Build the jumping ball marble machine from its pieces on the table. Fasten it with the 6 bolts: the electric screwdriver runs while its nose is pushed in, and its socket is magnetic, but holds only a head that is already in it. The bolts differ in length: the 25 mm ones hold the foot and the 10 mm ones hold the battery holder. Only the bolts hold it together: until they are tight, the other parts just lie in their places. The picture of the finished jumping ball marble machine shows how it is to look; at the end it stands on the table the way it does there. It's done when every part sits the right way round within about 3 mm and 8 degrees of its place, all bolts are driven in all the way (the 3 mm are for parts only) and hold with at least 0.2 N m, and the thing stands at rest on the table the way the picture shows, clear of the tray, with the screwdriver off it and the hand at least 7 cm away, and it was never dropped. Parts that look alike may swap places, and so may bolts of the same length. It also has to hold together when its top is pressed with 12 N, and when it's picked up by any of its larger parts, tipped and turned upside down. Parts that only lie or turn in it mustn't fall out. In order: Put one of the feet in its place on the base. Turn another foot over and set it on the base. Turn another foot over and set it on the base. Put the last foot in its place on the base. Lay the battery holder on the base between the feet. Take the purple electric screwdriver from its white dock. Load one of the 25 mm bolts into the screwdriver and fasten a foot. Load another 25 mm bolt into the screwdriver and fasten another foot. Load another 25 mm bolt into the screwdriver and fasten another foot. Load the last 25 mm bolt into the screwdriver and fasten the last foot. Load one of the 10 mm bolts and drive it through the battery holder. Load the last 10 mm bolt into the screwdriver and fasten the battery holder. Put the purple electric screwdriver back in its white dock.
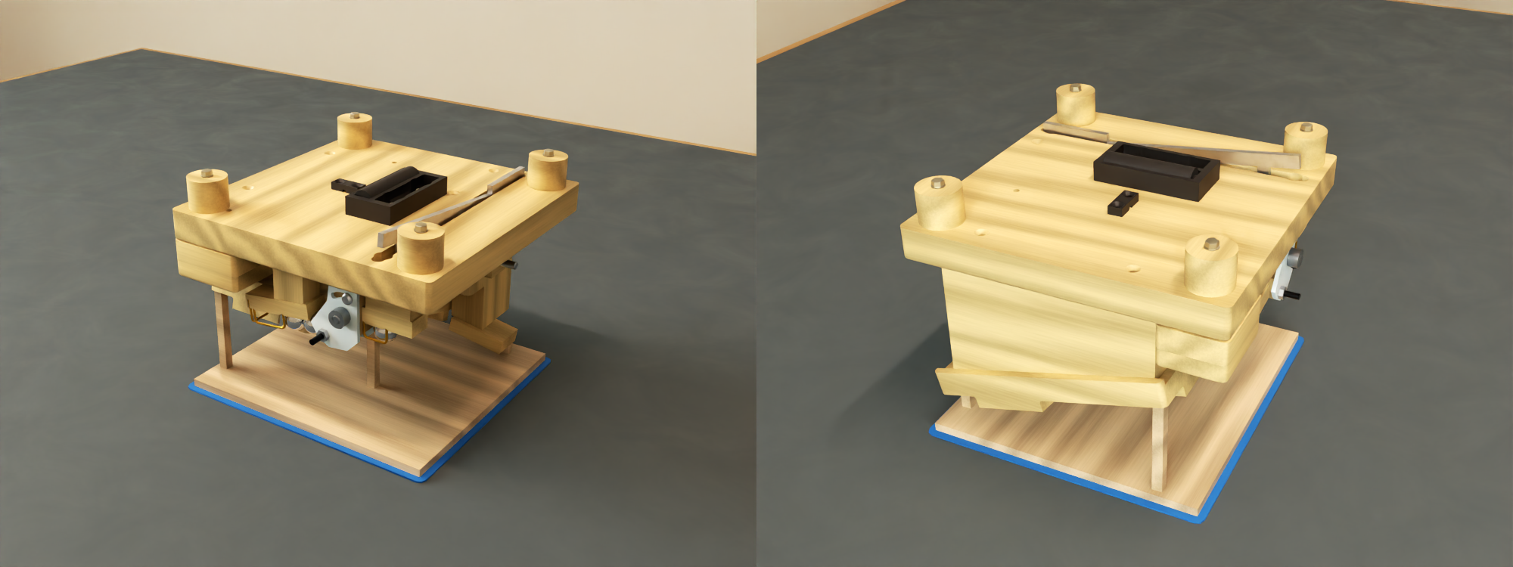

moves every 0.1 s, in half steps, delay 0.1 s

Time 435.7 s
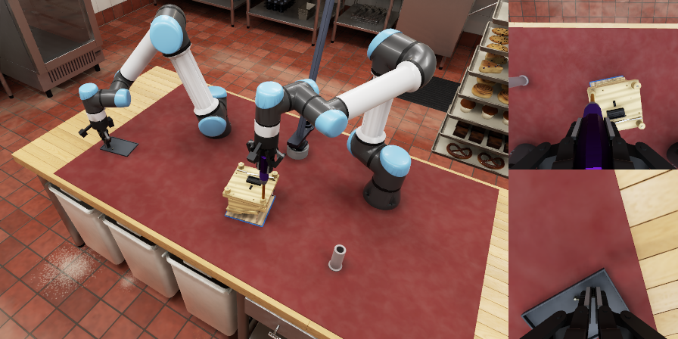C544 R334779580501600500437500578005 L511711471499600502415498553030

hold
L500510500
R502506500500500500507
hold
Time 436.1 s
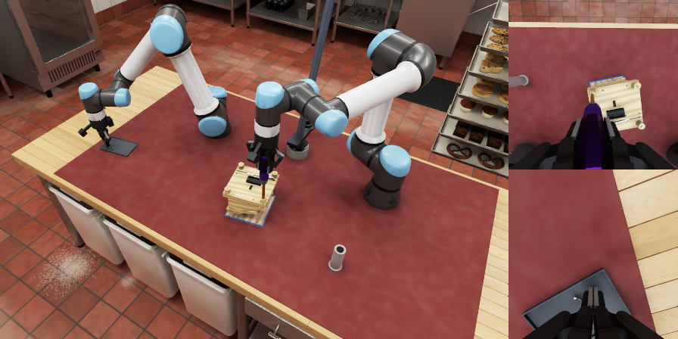C544 R334778580501600500437500578000 L511711471499600502415498552030

R500502500
hold
hold
hold
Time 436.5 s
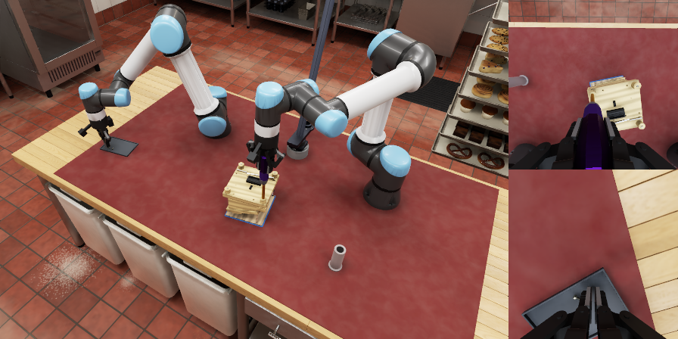C544 R334778580501600500437500578004 L511711471499600502415498553030

hold
hold
hold
hold
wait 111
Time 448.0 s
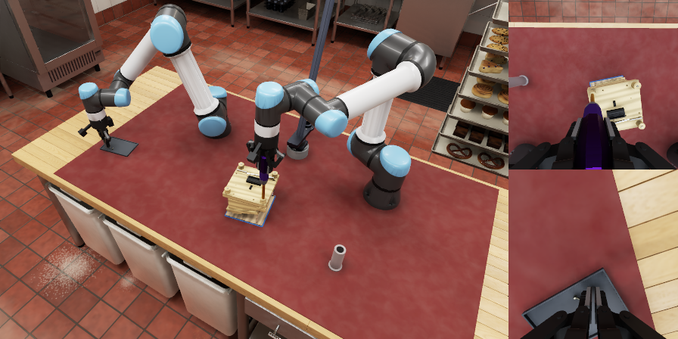C544 R334778580501600500437500578004 L511711471499600502415498553030

hold
hold
hold
hold
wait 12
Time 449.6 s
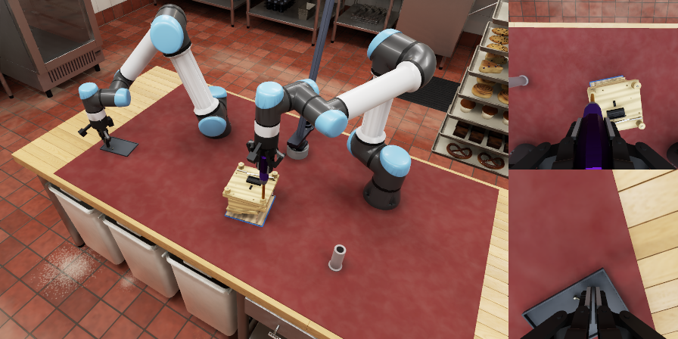C544 R334778580501600500437500578004 L511711471499600502415498553030

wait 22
R502502500
hold
R506502503
R507502505
R507504507
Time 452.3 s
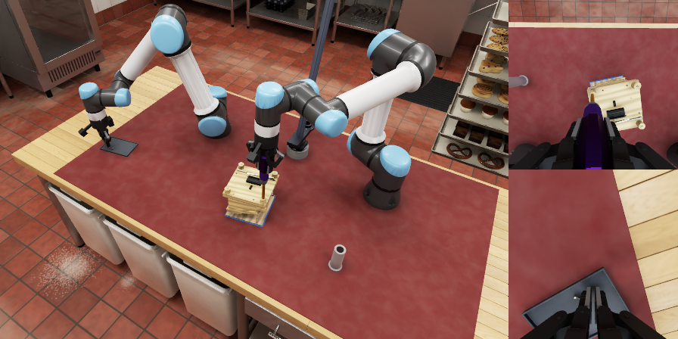C544 R335778580501600500437500578004 L511711471499600502415498553030

R507504507
R509502506
R507502505
R505502505
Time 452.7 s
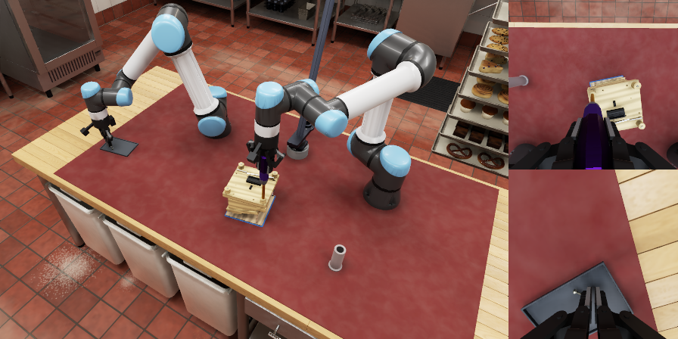C544 R336778581501600500437500578004 L511711471499600502415498553030

hold
hold
hold
hold
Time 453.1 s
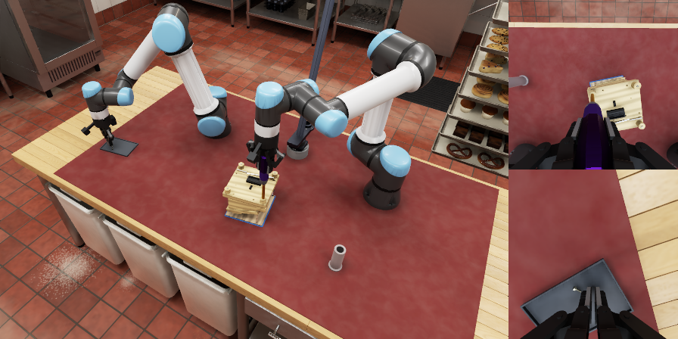C544 R337778582501600500437500578004 L511711471499600502415498553030

hold
hold
hold
hold
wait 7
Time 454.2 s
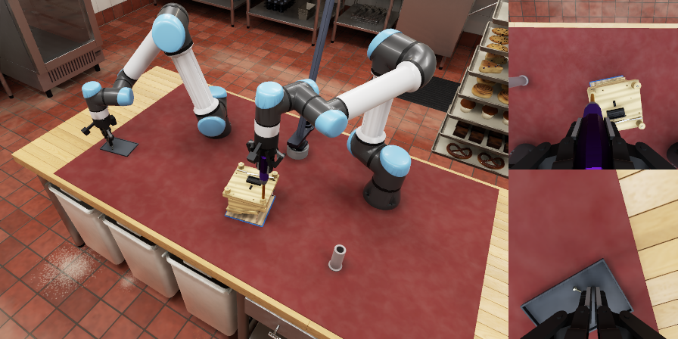C544 R337778582501600500437500578004 L511711471499600502415498553030

hold
hold
hold
hold
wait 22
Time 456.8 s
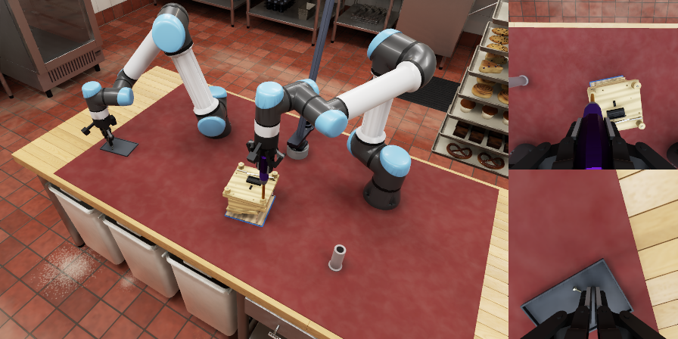C544 R337778582501600500437500578004 L511711471499600502415498553030

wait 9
R502502500
R506502503
R509502506
R511502508
R512502511
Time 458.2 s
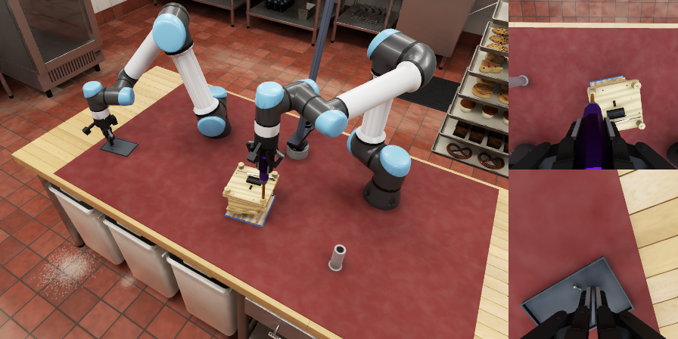C544 R338778583500600500437500578004 L511711471499600502415498553030

R512502511
R512504511
R514502511
R513502509
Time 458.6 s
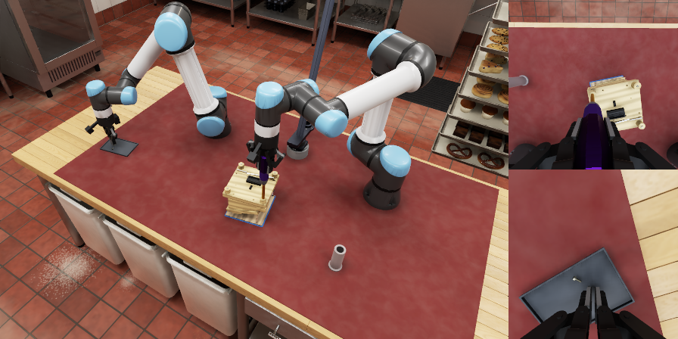C544 R340778585500600500437500578004 L511711471499600502415498553030

R511502508
R507502505
R504502503
hold
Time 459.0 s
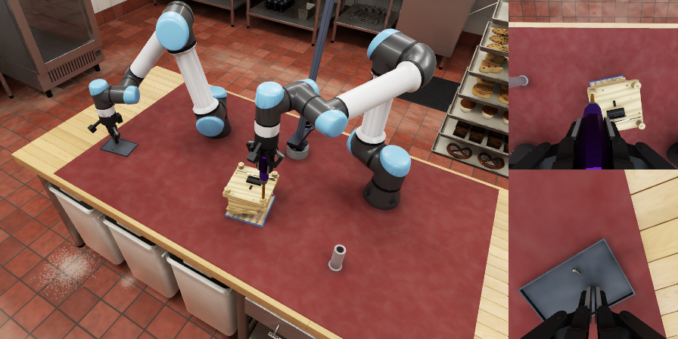C544 R342778586501600500437500578004 L511711471499600502415498553030

hold
hold
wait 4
R500500500
R496490497
